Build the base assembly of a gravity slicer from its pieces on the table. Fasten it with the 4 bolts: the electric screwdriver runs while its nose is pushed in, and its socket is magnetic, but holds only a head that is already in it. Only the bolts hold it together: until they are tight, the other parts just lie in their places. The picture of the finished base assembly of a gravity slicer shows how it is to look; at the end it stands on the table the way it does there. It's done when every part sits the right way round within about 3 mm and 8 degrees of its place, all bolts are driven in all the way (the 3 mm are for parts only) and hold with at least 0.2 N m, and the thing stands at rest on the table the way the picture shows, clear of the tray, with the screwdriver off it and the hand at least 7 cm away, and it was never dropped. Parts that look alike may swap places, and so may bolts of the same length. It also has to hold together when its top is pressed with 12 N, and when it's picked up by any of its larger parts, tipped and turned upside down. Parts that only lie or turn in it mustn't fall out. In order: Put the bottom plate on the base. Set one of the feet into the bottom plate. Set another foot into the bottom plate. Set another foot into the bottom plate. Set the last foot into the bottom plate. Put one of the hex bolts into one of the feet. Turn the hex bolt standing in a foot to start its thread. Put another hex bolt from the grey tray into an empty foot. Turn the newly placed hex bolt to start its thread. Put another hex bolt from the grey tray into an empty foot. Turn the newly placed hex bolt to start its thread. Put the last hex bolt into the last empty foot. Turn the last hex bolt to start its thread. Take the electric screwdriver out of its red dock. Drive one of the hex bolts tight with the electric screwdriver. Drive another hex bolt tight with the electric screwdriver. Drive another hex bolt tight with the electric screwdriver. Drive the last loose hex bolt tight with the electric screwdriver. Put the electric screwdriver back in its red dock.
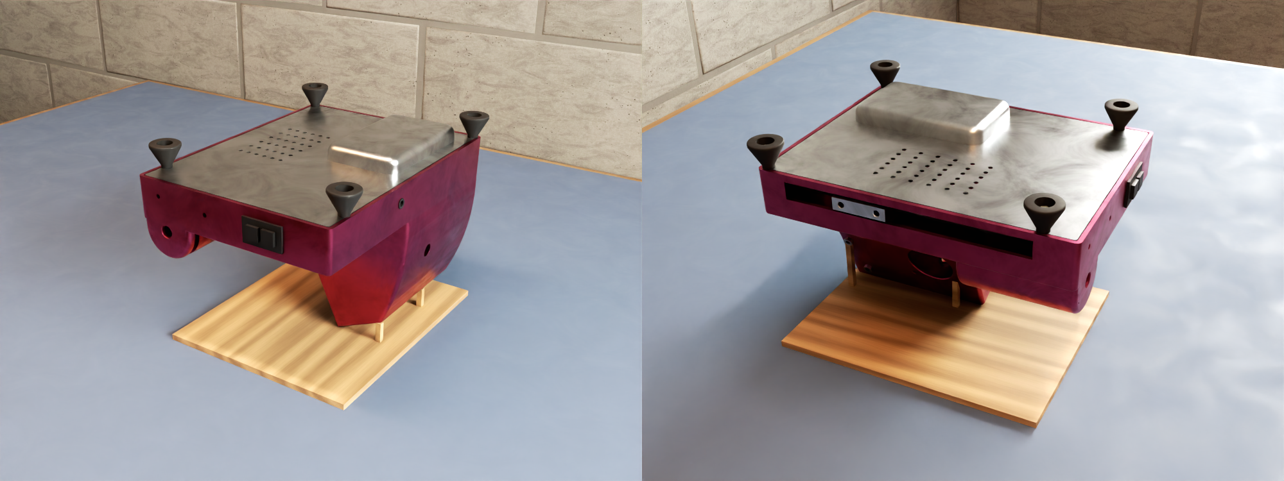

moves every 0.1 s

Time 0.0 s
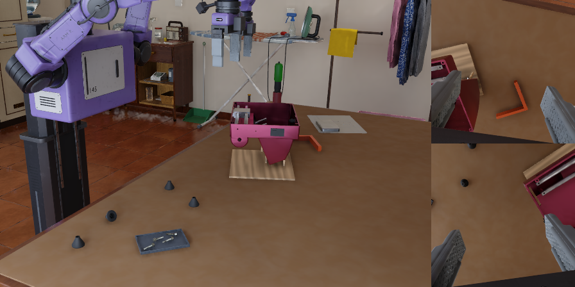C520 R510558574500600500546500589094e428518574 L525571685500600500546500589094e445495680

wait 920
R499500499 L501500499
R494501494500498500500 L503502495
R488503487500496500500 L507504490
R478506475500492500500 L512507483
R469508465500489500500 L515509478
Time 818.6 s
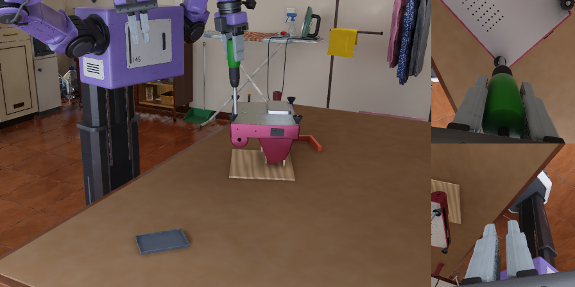C520 R458540544507595529405515473013e378517546 L517558595512599507555499416037e500484672

hold
hold
Le493499497
hold
L499504501
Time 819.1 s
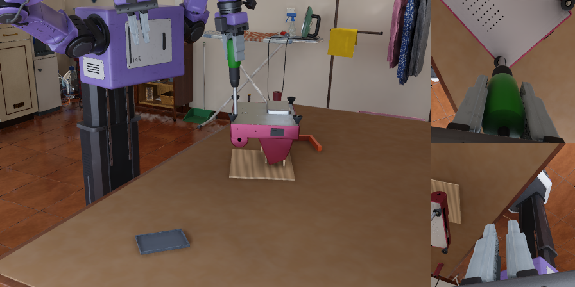C520 R458540544506595529405515473013e378517546 L517558595512599506555498416037e499484671

L499501501
hold
hold
hold
hold
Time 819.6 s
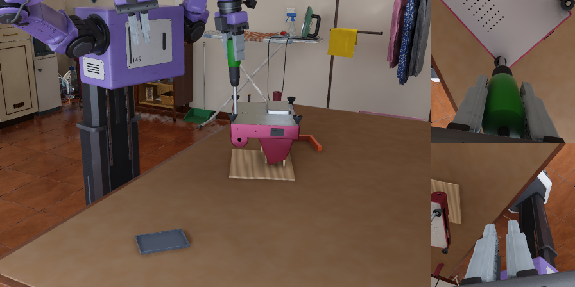C520 R458540544506595530405515473013e378517546 L517557595512599507555499416037e498483671

hold
hold
hold
hold
hold
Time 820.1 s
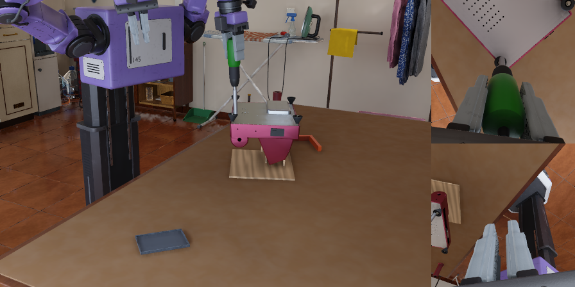C520 R458540544506595529405515473013e378517546 L517557595512599507555499416037e498483671

hold
L500504501
hold
L500505501
hold
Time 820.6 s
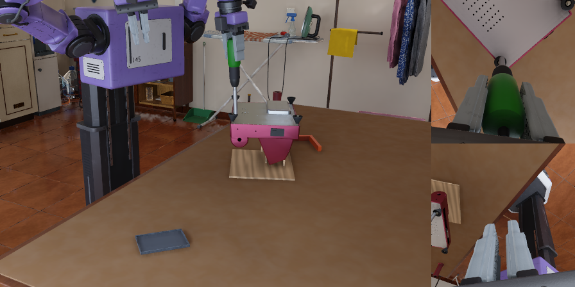C520 R458540544506595529405515473013e378517546 L517558595512599506555499416037e498483671

hold
L499505501
L499505501
hold
hold
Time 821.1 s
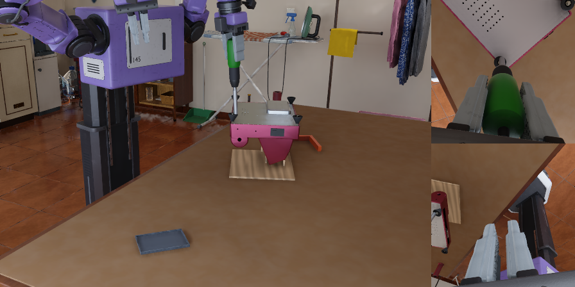C520 R458540544506595529405515473013e378517546 L517558595513599506555499416036e498483671

hold
L500505502
hold
L500506501
hold
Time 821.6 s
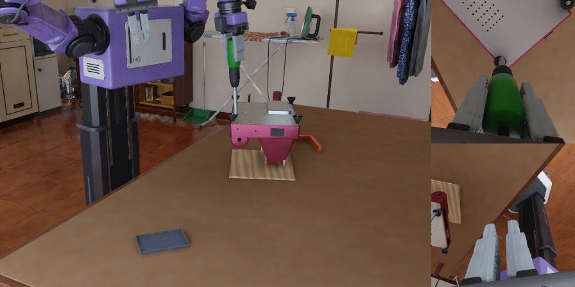C520 R458540544506595529405515473013e378517546 L517558595512599506555498416037e498483671

hold
L499505502
hold
L500506502
hold
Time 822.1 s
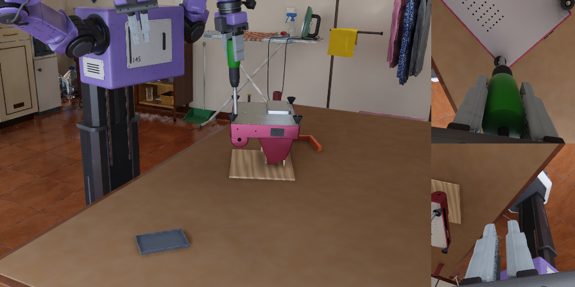C520 R458540544506595530405515473013e378517546 L517558595512599506555498416037e498483671

hold
hold
hold
L500505501
hold
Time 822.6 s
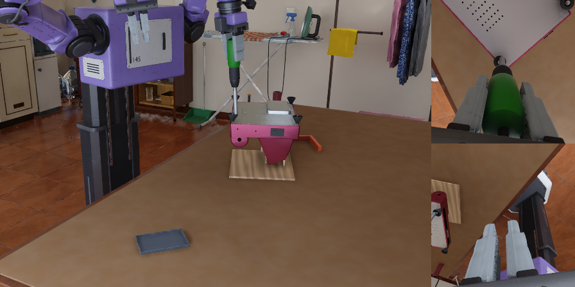C520 R458540544506595529405515473013e378517546 L517558595512599506555498416036e498483672

hold
hold
hold
Le497501497
hold
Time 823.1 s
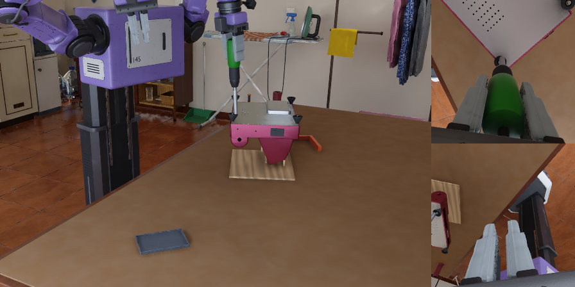C520 R458540544506595529405515473013e378517546 L517558595512599507555499416037e498483671

L500502501
L499499502502500502500
L499495501
L499493501
L497491499501500502500
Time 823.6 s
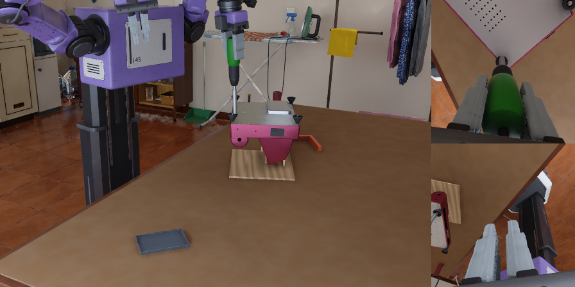C520 R458540544506595530405515473013e378517546 L517557595511599508555501416037e497483671

L495488497
L495489497
L496493498
hold
hold
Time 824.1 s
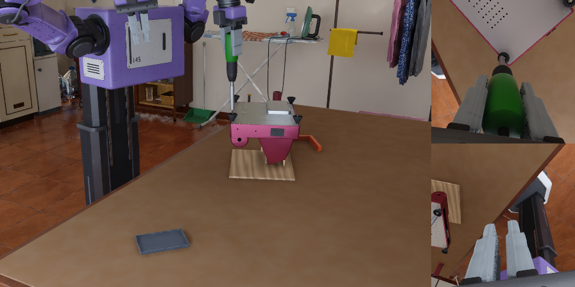C520 R458540544506595530405515473013e378517546 L515554594510599508555502416037e497484670

hold
hold
hold
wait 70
L500497500498500501500
L501496500497500502500
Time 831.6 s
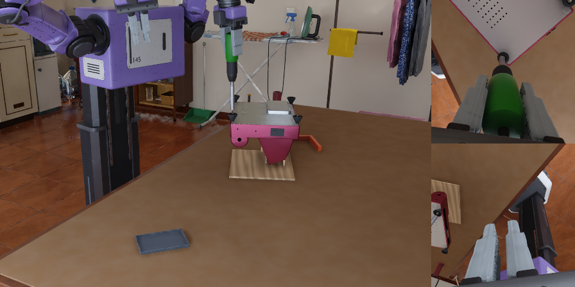C520 R458540544506595530405515473013e378517546 L515553594509599508555501416037e497483671

L501495501496500503500
L501495501496500503500
hold
hold
hold
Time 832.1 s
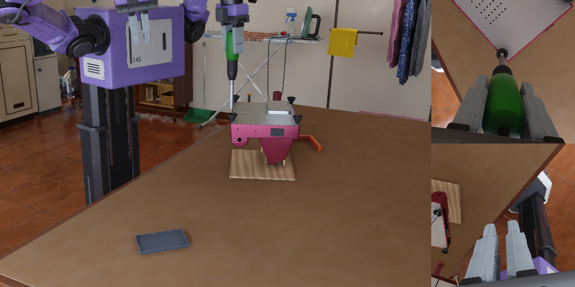C520 R458540544506595530405515473013e378517546 L516552594506600504555500416037e499483673

hold
hold
L500498501
hold
hold
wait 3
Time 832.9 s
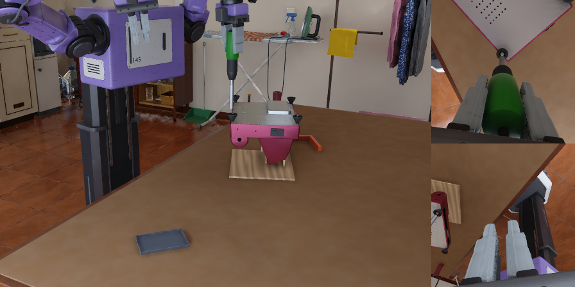C520 R458540544506595530405515473013e378517546 L516552594506600504555500416037e499483673

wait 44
L500499501
L501500501
L502502502
L503503503
L503504503
L502505503
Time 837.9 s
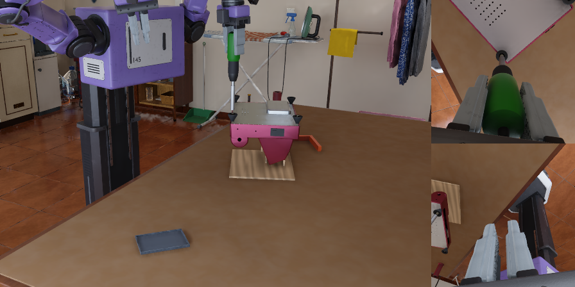C520 R458540544506595530405515473013e378517546 L517554595506600504555500416037e499483674

L501505502
L500505502
L500503501
L500502501
L500501500
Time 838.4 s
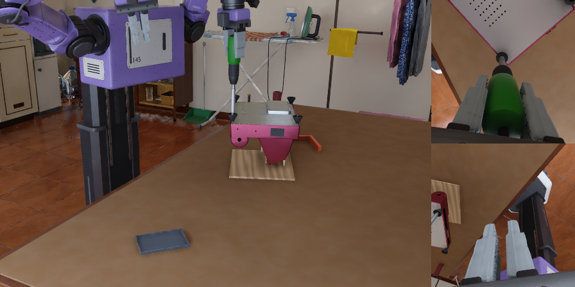C520 R458540544506595530405515473013e378517546 L517556595506600504555500416037e500483674

hold
L499500500
L499500500
L499501500
hold
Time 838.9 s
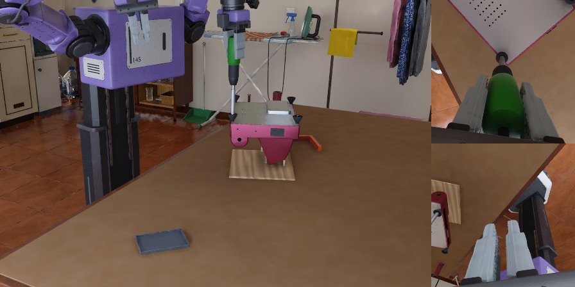C520 R458540544506595530405515473013e378517546 L517556595506600504555500416037e500483673

L500501500
hold
L500501500
hold
L500502500
hold
L500503500
hold
L500503500
L501503500
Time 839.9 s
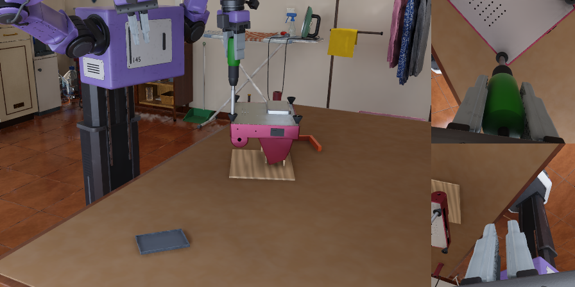C520 R458540544506595529405515473013e378517546 L517557595506600504555500416037e500483673

hold
L500503500
L500504500
hold
hold
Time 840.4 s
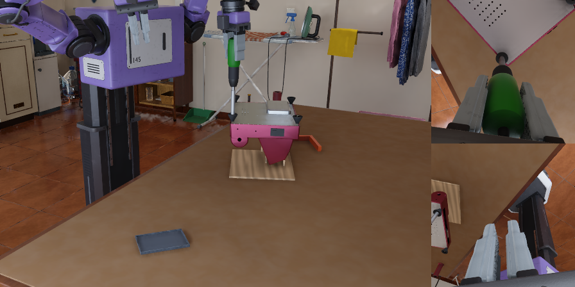C520 R458540544506595529405515473013e378517546 L517558595506600504555500416037e500483673

hold
L500503500
hold
hold
L500503500
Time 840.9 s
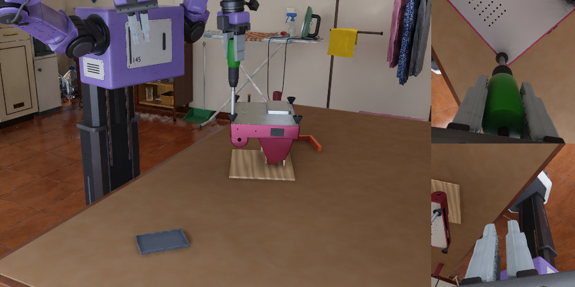C520 R458540544506595529405515473013e378517546 L517558595506600504555500416037e500483673

hold
hold
L500503500
hold
L500503500
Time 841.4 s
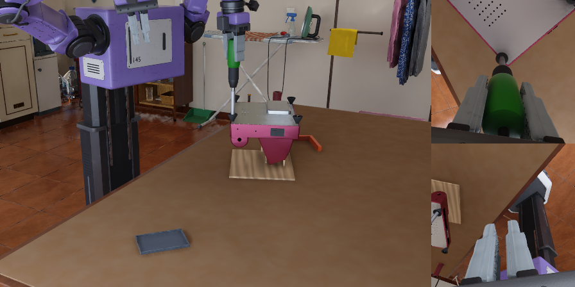C520 R458540544506595529405515473013e378517546 L517558595506600504555500416037e500483673

L501503500
L501504500
hold
hold
L500504500
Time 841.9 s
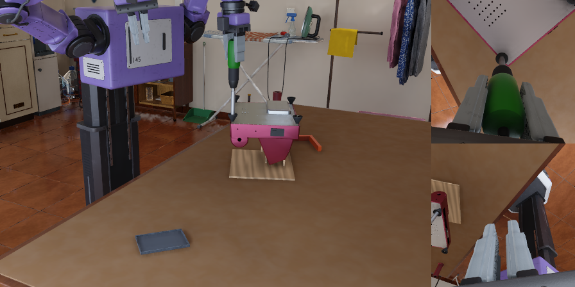C520 R458540544506595529405515473013e378517546 L517559595506600504555500416037e500483673

hold
hold
hold
L500504500
hold
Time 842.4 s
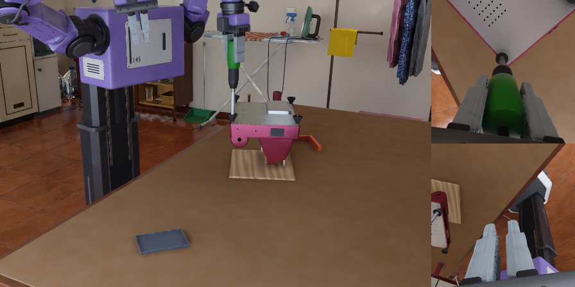C520 R458540544506595529405515473013e378517546 L517559595506600504555499416037e500483673

hold
hold
hold
hold
hold
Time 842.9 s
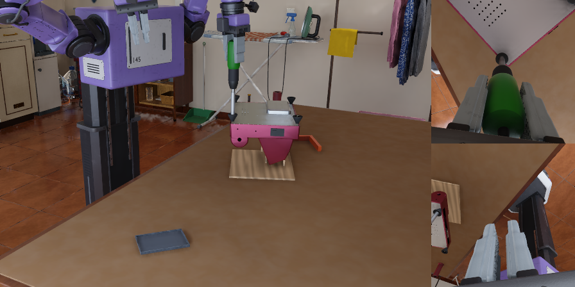C520 R458540544506595529405515473013e378517546 L517559595506600504555499416037e500483673

hold
hold
hold
hold
hold
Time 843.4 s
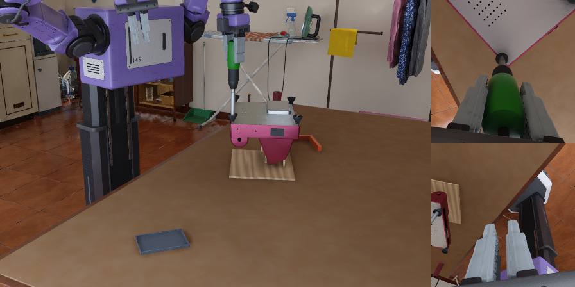C520 R458540544506595529405515473013e378517546 L517559595506600504555499416037e500483673

hold
hold
hold
hold
hold
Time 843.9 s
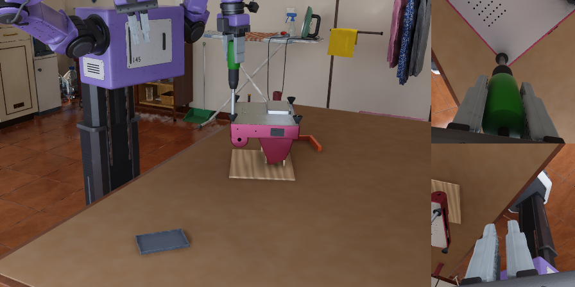C520 R458540544506595529405515473013e378517546 L517559595507600503555499416037e500483673

hold
hold
hold
hold
hold
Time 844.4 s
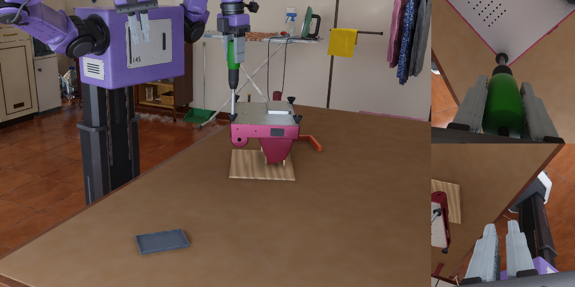C520 R458540544506595529405515473013e378517546 L517559595507600504555499416037e500483673

hold
hold
hold
hold
hold
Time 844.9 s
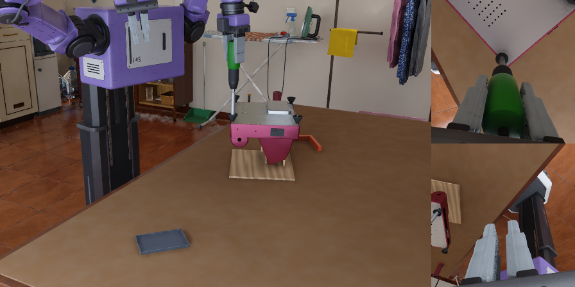C520 R458540544506595529405515473013e378517546 L517559595507600504555499416037e500483673

hold
hold
hold
hold
hold
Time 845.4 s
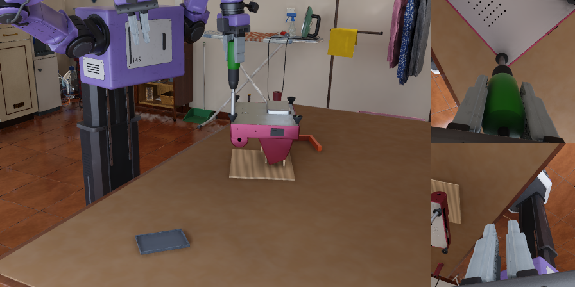C520 R458540544506595529405515473013e378517546 L517559595507600504555499416037e500483673

hold
hold
hold
hold
hold
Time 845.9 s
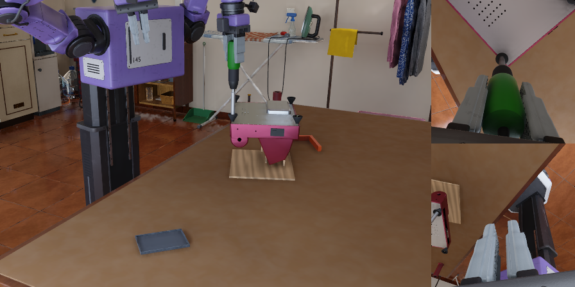C520 R458540544506595529405515473013e378517546 L517559595507600504555499416037e500483673

hold
hold
hold
hold
hold
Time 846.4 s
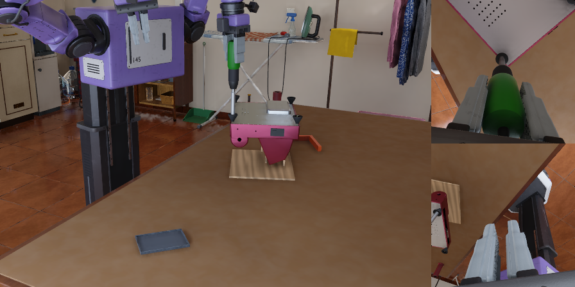C520 R458540544506595529405515473013e378517546 L517559595507600504555499416037e500483673

hold
hold
hold
hold
hold
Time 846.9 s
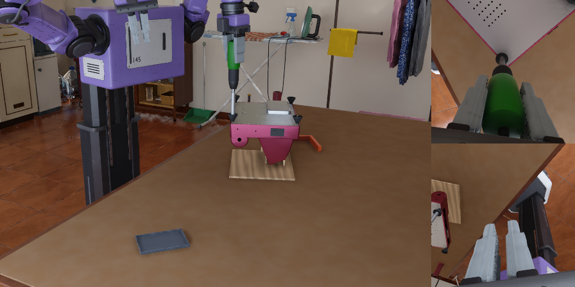C520 R458540544506595529405515473013e378517546 L517559595507600504555499416037e500483673

hold
hold
hold
hold
hold
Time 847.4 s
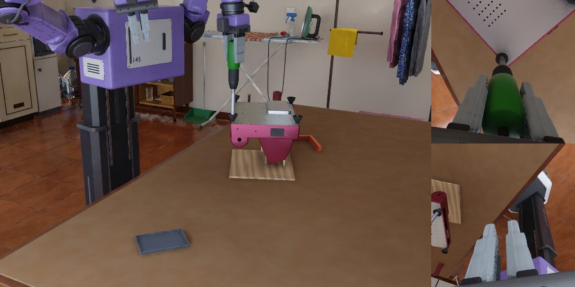C520 R458540544506595529405515473013e378517546 L517559595507600504555499416037e500483673

hold
hold
hold
hold
hold
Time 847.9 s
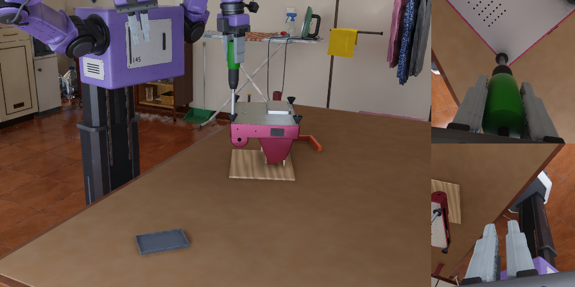C520 R458540544506595529405515473013e378517546 L517559595507600504555499416037e500483673

L500500500
L500493499
L501484499
L504473499
L512465499
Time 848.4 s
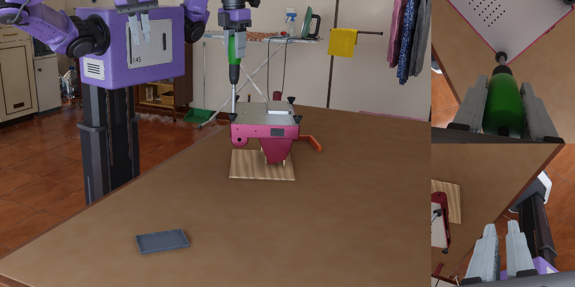C520 R458540544506595530405515473013e378517546 L518554595506600504555500416037e500483673

L528472499
L545485498
L559495496
L566499494
L567500494
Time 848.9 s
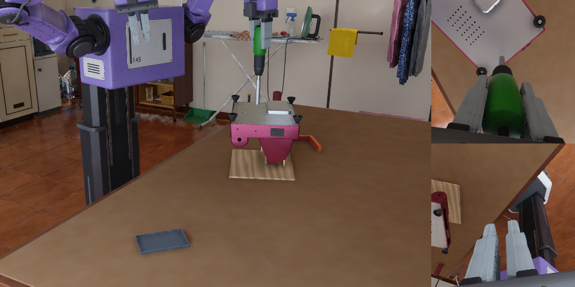C520 R458540544506595529405515473013e378517546 L538549593505600504555500416037e507488671

L566500495
L562500495500500499500
L555501496
L542505496
L527507497
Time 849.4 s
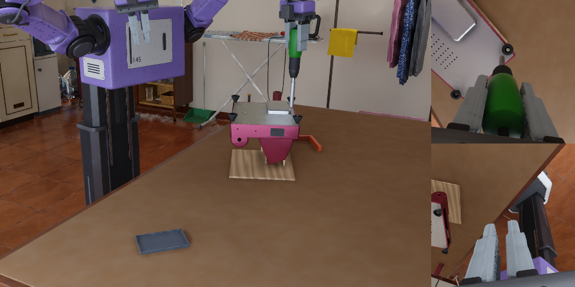C520 R458540544506595529405515473013e378517546 L561550591506600504555501416037e517501662

L513505498
hold
hold
hold
hold
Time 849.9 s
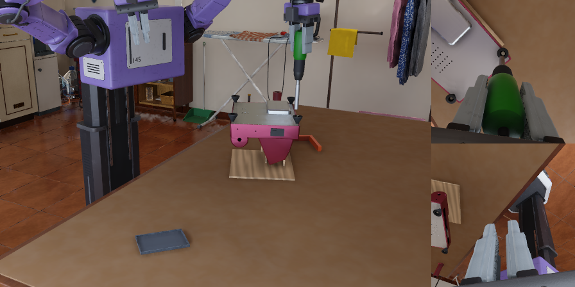C520 R458540544506595530405515473013e378517546 L563551591506600504555500416037e518504660

hold
hold
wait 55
L500499501
hold
L501501502
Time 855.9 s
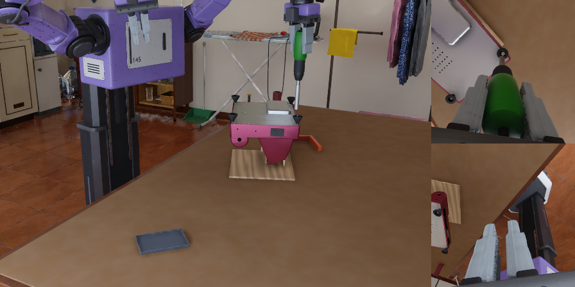C520 R458540544506595530405515473013e378517546 L563551591506600504555500416037e518504660

L502502502
L503503502
L503503502
L503504501
L502504501
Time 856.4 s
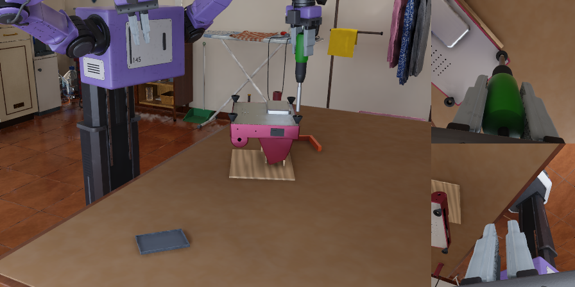C520 R458540544506595530405515473013e378517546 L565553591506600504555500416037e519504661

L501504501
L500504501
L500504501
hold
L500501501
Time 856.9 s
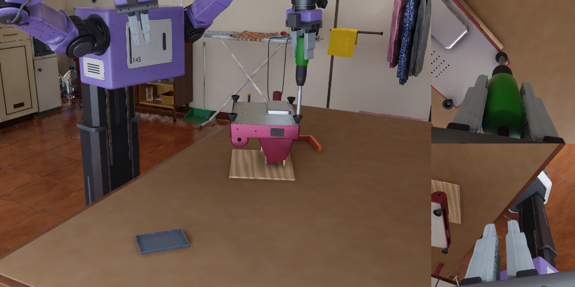C520 R458540544506595530405515473013e378517546 L565555591506600504555500416037e519504661

hold
L500500500
hold
L499500500
L498500501
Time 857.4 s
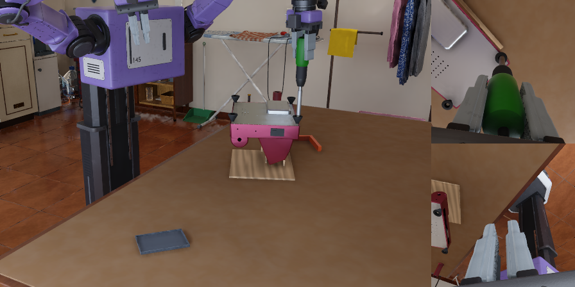C520 R458540544506595530405515473013e378517546 L565556591506600504555500416037e520505661

hold
L498499501
L498499501
L499500500
L499500500
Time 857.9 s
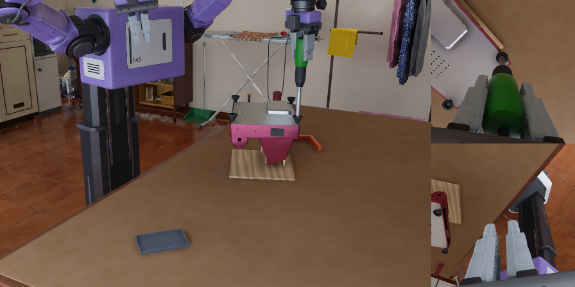C520 R458540544506595530405515473013e378517546 L565556591506600504555500416037e519504661

hold
L499500501
L499501501
hold
L500502500
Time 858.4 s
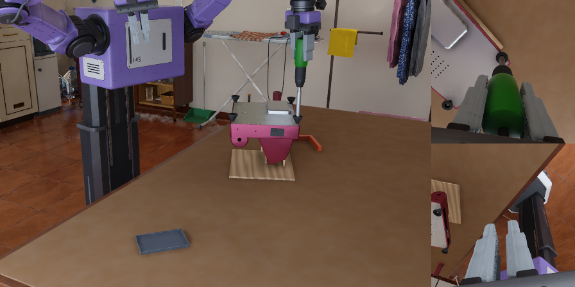C520 R458540544506595529405515473013e378517546 L565556591507600504555499416037e519504662

hold
L500503500
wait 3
L500503500
hold
hold
L500503500
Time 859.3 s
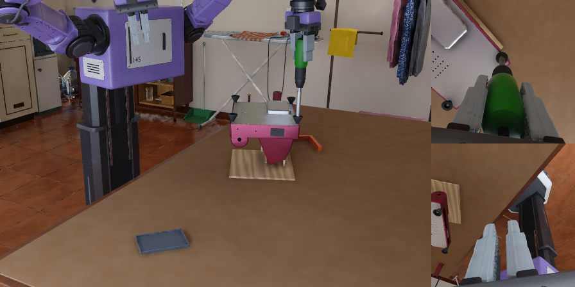C520 R458540544506595529405515473013e378517546 L565557591507600504555500416037e519504662

L500504500
hold
hold
hold
L500504500
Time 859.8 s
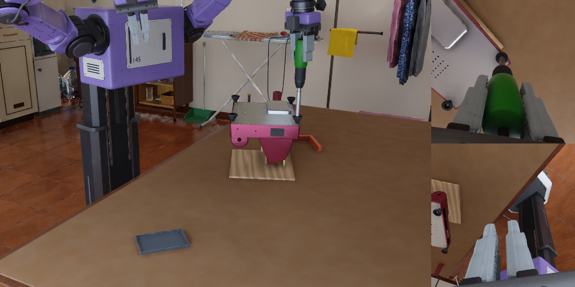C520 R458540544506595529405515473013e378517546 L565557591507600504555500416037e520504662

hold
L500504500
L500503500
hold
hold
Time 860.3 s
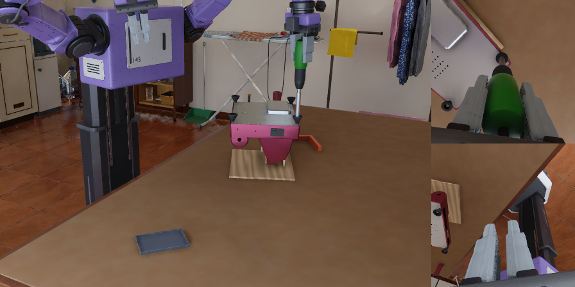C520 R458540544506595529405515473013e378517546 L564558591507600504555500416037e519504662

L501503500
L501504500
hold
L500504500
hold
